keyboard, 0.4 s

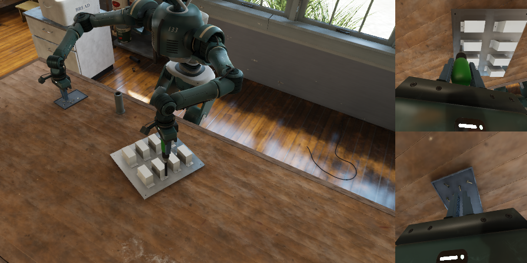R -633 1063 1357, 0 100 0, -73 0 69, 8. L -72 895 860, 0 100 0, -42 0 91, 35. Base. Camera 1091, 4 68 73, 100 -5 0

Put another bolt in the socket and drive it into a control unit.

R> a4 f6 s2 L> a4 f2 s1 x34
